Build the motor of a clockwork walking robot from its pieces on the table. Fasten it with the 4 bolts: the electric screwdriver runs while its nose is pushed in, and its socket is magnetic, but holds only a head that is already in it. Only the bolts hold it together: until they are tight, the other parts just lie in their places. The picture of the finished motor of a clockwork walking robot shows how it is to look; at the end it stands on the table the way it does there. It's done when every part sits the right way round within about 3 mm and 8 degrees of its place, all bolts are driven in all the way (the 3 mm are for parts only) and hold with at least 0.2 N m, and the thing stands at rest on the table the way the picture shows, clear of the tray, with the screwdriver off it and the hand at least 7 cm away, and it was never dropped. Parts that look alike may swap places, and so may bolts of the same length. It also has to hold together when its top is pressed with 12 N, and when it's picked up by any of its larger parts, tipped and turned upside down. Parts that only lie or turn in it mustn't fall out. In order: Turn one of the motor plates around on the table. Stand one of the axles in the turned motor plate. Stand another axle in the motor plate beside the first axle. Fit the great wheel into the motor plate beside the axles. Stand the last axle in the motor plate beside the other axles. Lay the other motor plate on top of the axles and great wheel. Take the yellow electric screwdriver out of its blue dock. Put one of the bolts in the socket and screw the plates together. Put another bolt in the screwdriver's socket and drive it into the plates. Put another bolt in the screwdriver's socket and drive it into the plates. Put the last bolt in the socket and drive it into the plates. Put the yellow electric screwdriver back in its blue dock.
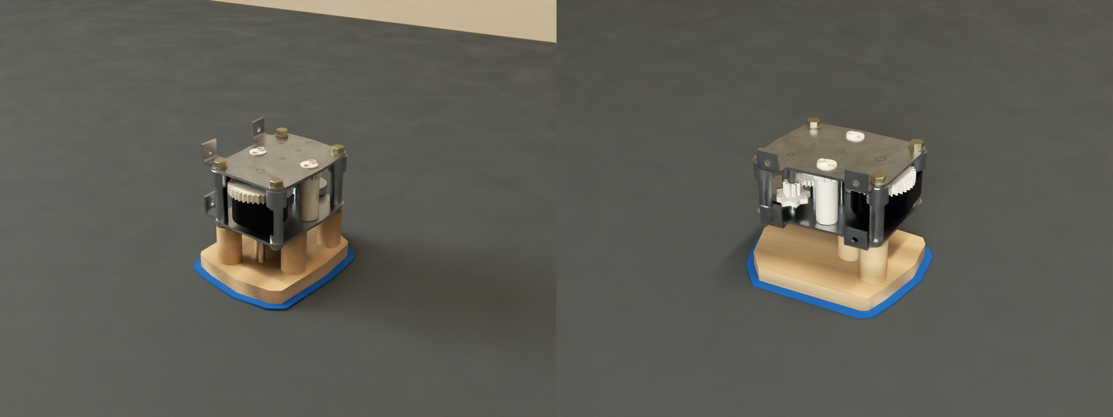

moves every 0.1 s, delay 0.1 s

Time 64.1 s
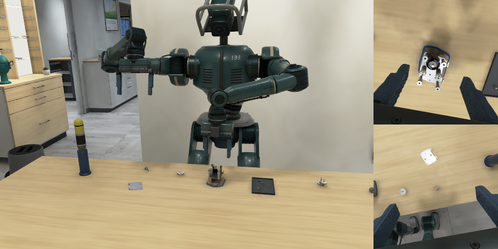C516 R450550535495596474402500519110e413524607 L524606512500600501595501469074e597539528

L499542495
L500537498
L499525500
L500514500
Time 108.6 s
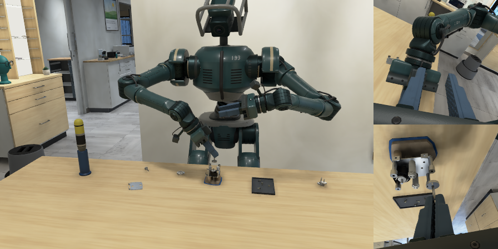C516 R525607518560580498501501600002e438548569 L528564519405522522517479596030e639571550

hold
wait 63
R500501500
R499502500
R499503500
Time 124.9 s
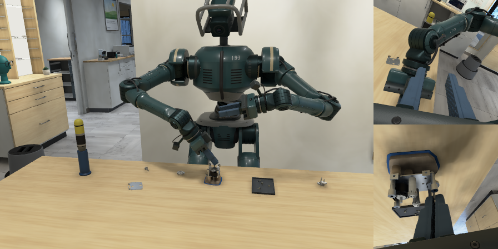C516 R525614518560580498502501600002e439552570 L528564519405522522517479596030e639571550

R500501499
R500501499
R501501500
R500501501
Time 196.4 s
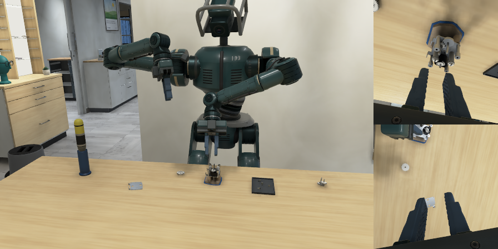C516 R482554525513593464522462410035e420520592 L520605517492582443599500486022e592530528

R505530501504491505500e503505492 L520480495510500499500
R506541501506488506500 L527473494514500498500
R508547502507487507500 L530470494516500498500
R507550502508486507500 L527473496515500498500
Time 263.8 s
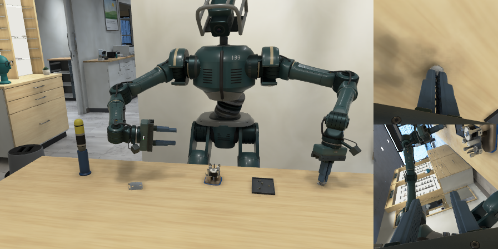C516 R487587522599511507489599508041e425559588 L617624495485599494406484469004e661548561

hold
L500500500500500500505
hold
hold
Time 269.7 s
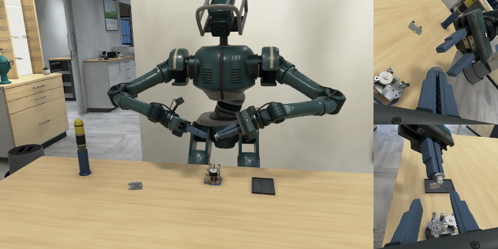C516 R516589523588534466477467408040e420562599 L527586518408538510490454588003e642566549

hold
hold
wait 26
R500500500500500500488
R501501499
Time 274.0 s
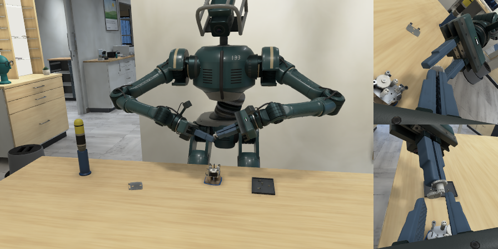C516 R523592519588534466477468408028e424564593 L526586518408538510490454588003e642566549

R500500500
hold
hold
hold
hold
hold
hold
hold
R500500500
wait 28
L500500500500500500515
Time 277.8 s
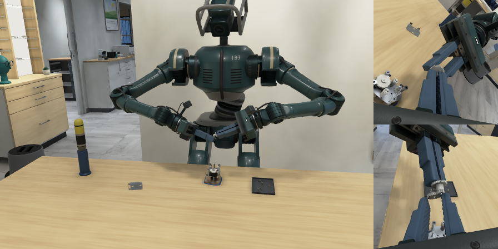C516 R523592519588534466477468408019e424564593 L526586518408538510490454588003e642566549

L500500500500500500512
hold
hold
hold
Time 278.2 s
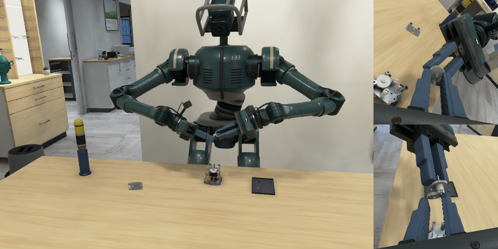C516 R523592519588534466477468408019e424564593 L526586518408538510490454588015e642566549

L502499500
L504498500
L509497499
L513495499
L517493498
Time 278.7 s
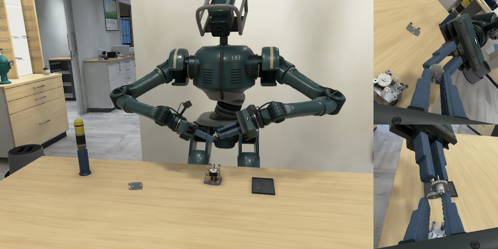C516 R523592519588534466477468408019e424564593 L528585517408538510490454588015e644565550

R500500500499500500500 L520491498
R500501500496499502500 L523490498
R500501499493498505500 L524490498
R500502497486496509500 L519493499
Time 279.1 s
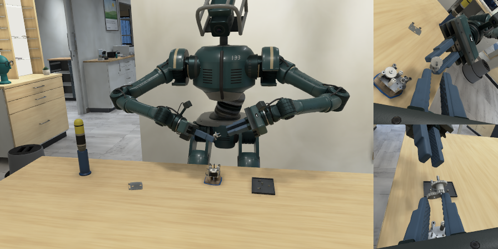C516 R523592519587534466477466409019e424564593 L537582516408538510490454588015e649563553

R501504496479494513500 L512495499
R501506497476493516500
R501505496475492518500 L502499499
R501505496475491519500
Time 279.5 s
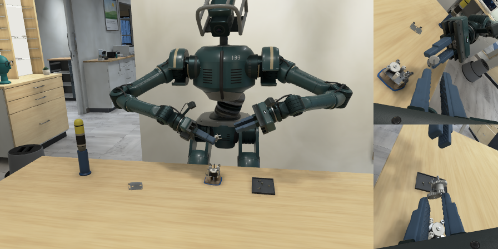C516 R523594518583541462496436423019e424561591 L542579516408538510490454588015e653561556

R500505495475490519500e501488491 L500500500
R500505496476489520500
R501505496476489520500
R501505496477488520500
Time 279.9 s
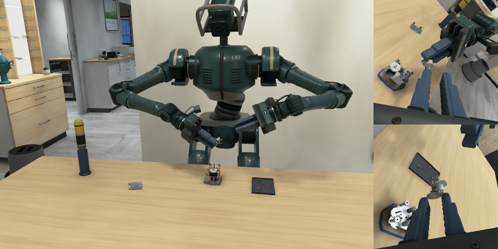C516 R523596516576550457528416453019e425557587 L543579516408538510490454588015e653561556

R500505496478488521500
R500504496478487521500
R500505496479486521500
R500505496480486521500
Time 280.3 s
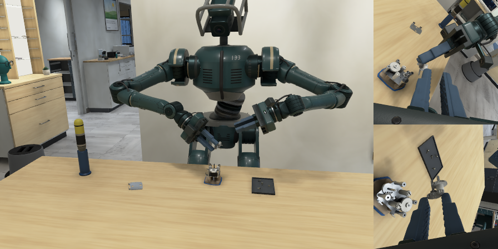C516 R523598514567557453560420489019e427555584 L543579516408538510490454588015e653561556

R500505496480486522500
R501504496481485522500
R500505496482484522500
R500505496483484522500
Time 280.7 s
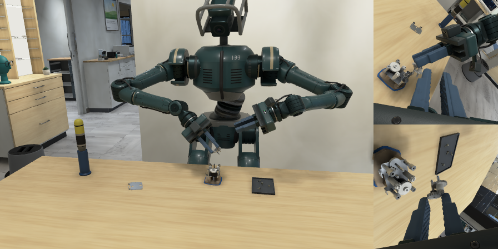C516 R523599512559563450579442521019e428552580 L542579516408538510490454588015e653561556

R500505496483484523500e508485487
R500504497485484522500
R500504497487485520500
R500506498490488516500
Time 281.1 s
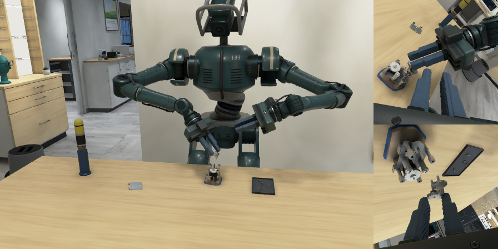C516 R523601510549569447583483554019e432545574 L543579516408538510490454588015e653561556

R500507498493492511500
R500507499496495506500
R500507500498498503500
R500506500
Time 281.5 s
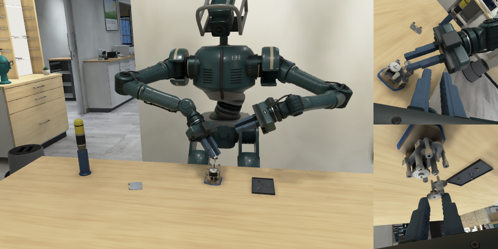C516 R524604509545571445578500563019e434544572 L543579516408538510490454588015e653561556

R500504500
hold
hold
hold
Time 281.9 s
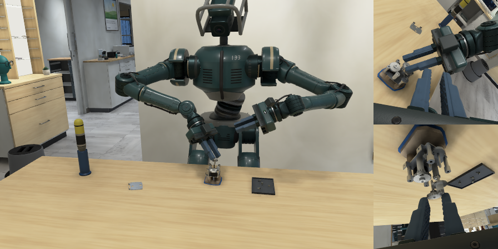C516 R524605510544571445578501563019e434545572 L543579516408538510490454588015e653561556

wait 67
R500501500500500499500
hold
R499502499499500499500
R500506499499500499500
R500510500500500499500
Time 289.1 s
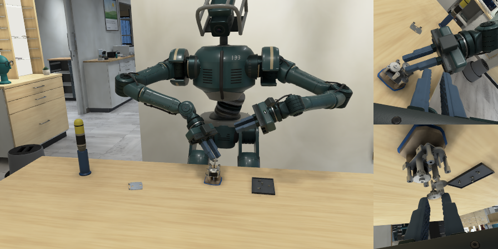C516 R523606509545570445578500563019e434547573 L543579516408538510490454588015e653561556

R500511501
R500510500
R499508500
R499506500
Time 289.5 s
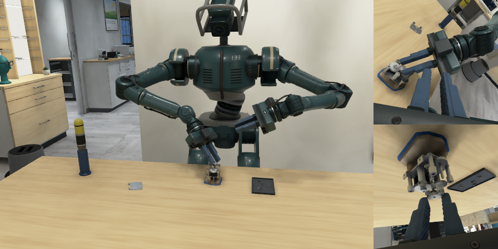C516 R523610509546570445577499563019e434549573 L543579516408538510490454588015e653561556

hold
R500502500
hold
hold
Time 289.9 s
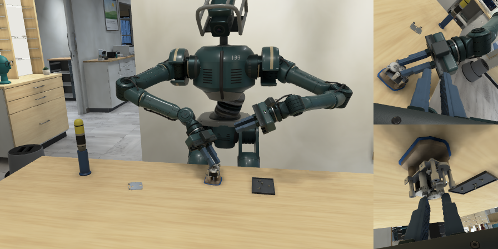C516 R523612509546570445578499563019e434550573 L543579516408538510490454588015e653561556

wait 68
R500501500
hold
R500501499
R500501499
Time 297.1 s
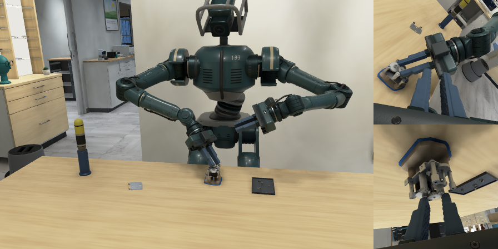C516 R523612509546570445578499563019e435551573 L543579516408538510490454588015e653561556

hold
R500502501
hold
R499501501
hold
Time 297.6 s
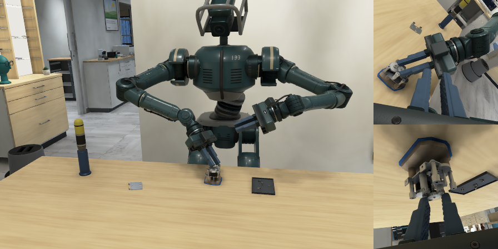C516 R523612509546569444578500563019e434551573 L543579516408538510490454588015e653561556

R499501501
hold
R500500500
R501500499
R501501500
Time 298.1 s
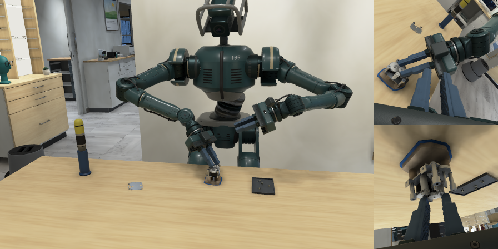C516 R523613509546570445577499563019e434551573 L542579516408538510490454588015e653561556

R502501500
R501501501
R501501500
R500501500
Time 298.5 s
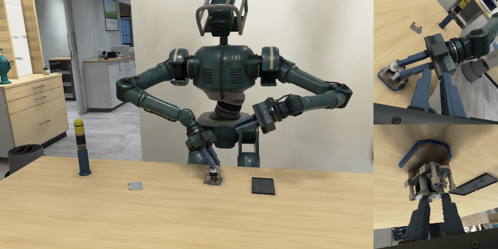C516 R523613509546570445578499563019e435551573 L542579516408538510490454588015e653561556

hold
R500501499
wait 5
R500500500
hold
R499500500
hold
R500501500
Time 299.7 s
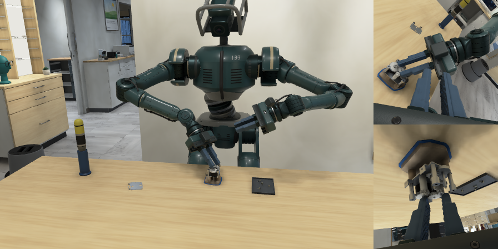C516 R523613510546570445577499563019e434551574 L543579516408538510490454588015e653561556

hold
hold
hold
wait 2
Re498526511
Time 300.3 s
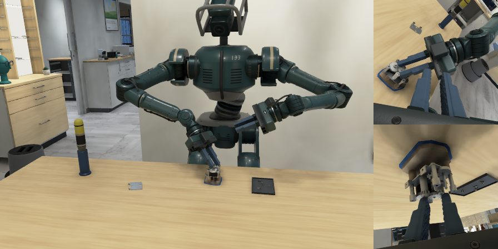C516 R523613509546570445578499563019e434551573 L542579516408538510490454588015e653561556

hold
hold
hold
hold
hold
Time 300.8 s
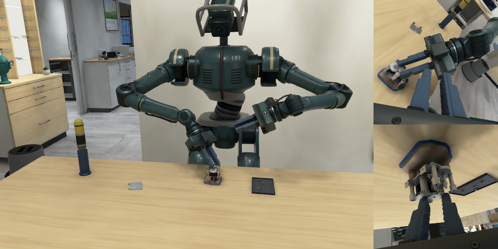C516 R523613509546570445578499563019e434558576 L542579516408538510490454588015e653561556

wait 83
R500501499
hold
R501502499
hold
R501502500
hold
hold
R500501499
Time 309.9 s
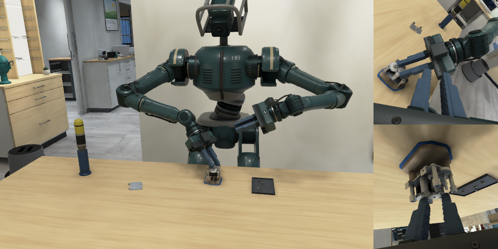C516 R523613509545570445578500563019e434558576 L542579516408538510490454588015e653561556

hold
R500502499
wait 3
R500501500
hold
R500502501
hold
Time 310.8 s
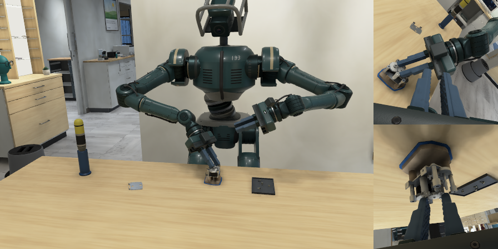C516 R523614509546570445577499563019e434558576 L543579516408538510490454588015e653561556

R500501500
hold
R500501499
hold
hold
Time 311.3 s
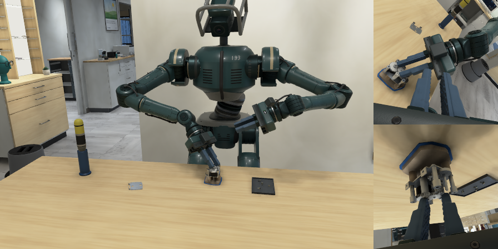C516 R523614509546570445577499563019e434558576 L543579516408538510490454588015e653561556

hold
hold
Re500511505
hold
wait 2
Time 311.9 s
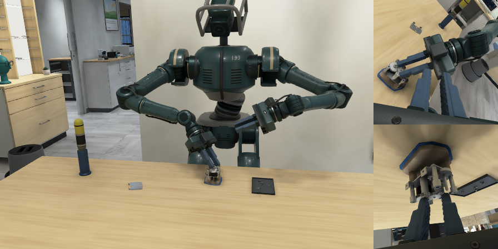C516 R523614509546570445577499563019e434561578 L543579516408538510490454588015e653561556

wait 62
R500500500
hold
hold
R500499500500500500514
R500499500500500500504
hold
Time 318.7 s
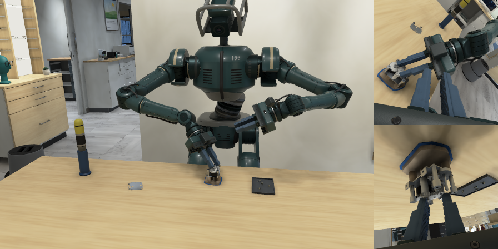C516 R523614509546570445578499563024e434561578 L543579516408538510490454588015e653561556

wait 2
R501499500
R501498500
R500495500
R499491500
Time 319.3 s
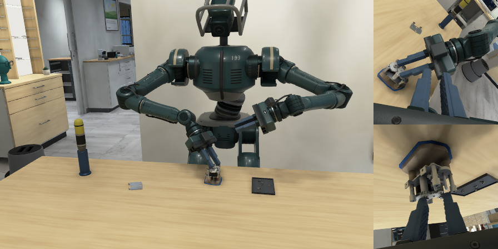C516 R523613509546570445578499563023e434560577 L543579516408538510490454588015e653561556

R498486502
R497483503500500500516
R497484503
R498488502
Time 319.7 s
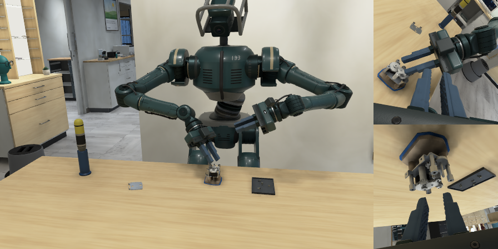C516 R522607510545570445578500563023e432556578 L543579516408538510490454588015e653561556

R499494502
hold
hold
hold
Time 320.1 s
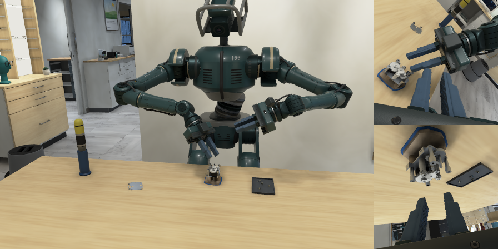C516 R522605511546570445578499563029e431556578 L543579516408538510490454588015e653561556

hold
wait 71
B500501500
B500505500
B500511500
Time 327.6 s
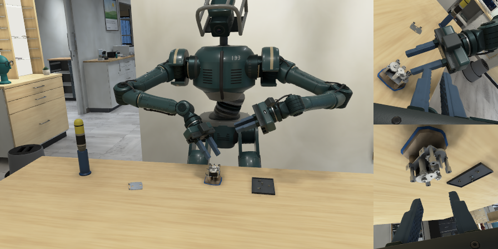C516 R522605511546570445578499563039e432556578 L543579516408538510490454588015e653561556

B500517500
B500521500
B500526500
B500530500
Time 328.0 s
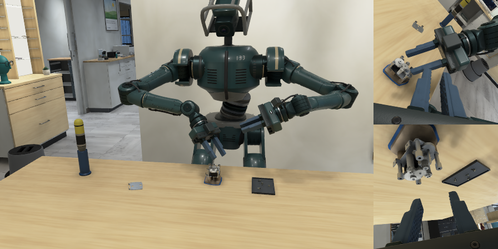C516 R528605510546570445578499563039e438556577 L549579515408538510490454588015e659561555

B500533500
B500535501
B500536501
B500536500
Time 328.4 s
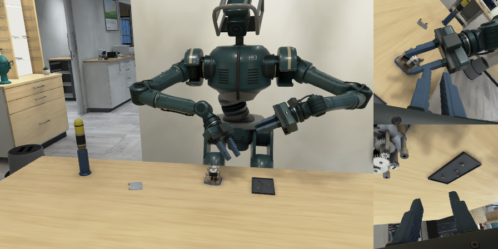C516 R544605506546570445577499563039e455556573 L564579512408538510490454588015e676561551

B500536500
L500500500 B500535500
B500533500
B500529500
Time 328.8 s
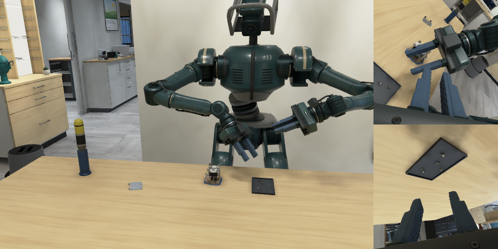C516 R557605504546570445577500563039e466556571 L578579509408538510490454588015e688561549

B500526500
B500521500
B500516500
B500511500
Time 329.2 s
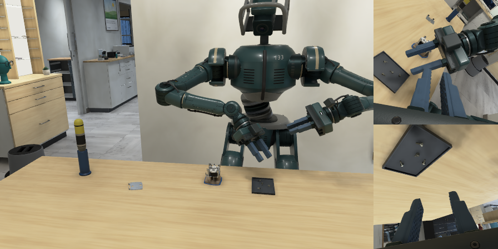C516 R569605501545570445577500563039e479556568 L590579506408538510490454588015e700561547

hold
hold
hold
hold
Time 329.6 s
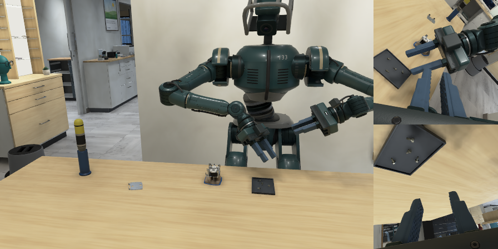C516 R571605501546570445577500563039e480556568 L592579506408538510490454588015e702561546

hold
hold
hold
hold
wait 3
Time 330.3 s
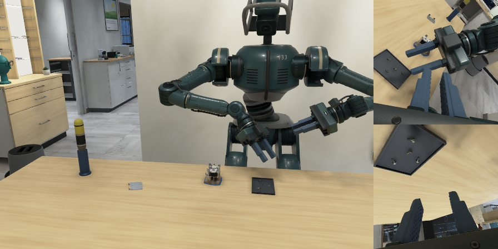C516 R571605501546570445577499563039e480556568 L592579506408538510490454588015e702561546

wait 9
R500500500500500500522
R498499500502502498500
R495499500505506496500
R489498500510512492500
R483496500514519488500
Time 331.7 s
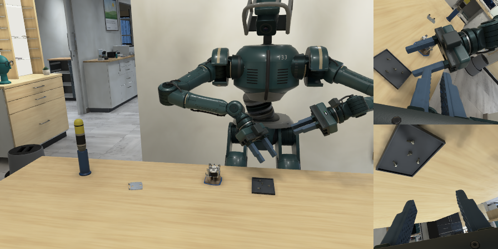C516 R568604501545571446583490556061e479556569 L592579506408538510490454588015e702561546

R480494500517523486500
R479495501519525485500
R479494500519526485500
R478494500518527485500
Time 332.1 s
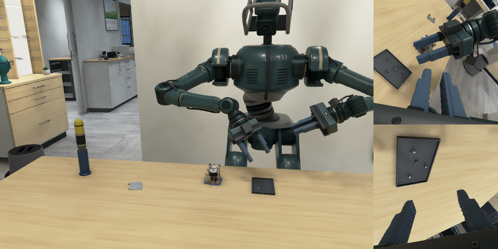C516 R560602501543575449590464522061e476556573 L592579506408538510490454588015e702561546

R478494500518527485500
R478494500518527486500
R477494499517527486500
R478494500517528486500
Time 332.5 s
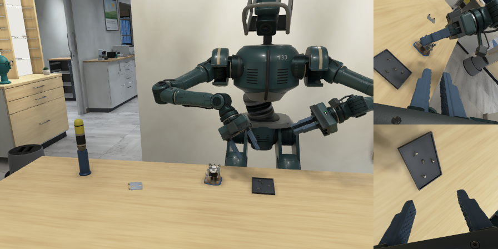C516 R549599501539579453577443469061e472556578 L592579506408538510490454588015e702561546

R478494500517528487500
R479494500517528487500
R478494500516529487500
R478494500516530488500
